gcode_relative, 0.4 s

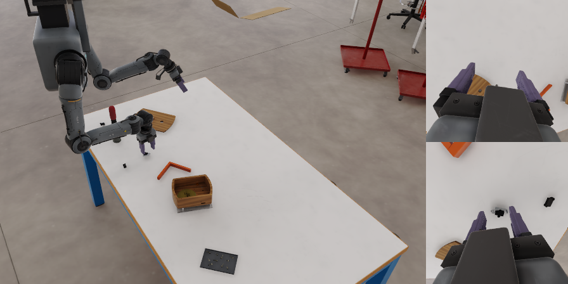R 330 -94 822, 0 0 -100, -90 -44 0, 53. L 579 165 1034, 49 -8 -87, -2 -100 8, 94. Base. Camera 229 -1791 2277, 20 74 -64, 97 -24 3

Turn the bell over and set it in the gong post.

T1 G91 G1 X-9.1 Y4.4 Z1.4 A0.3 B0.5 C-17.9 S50.2
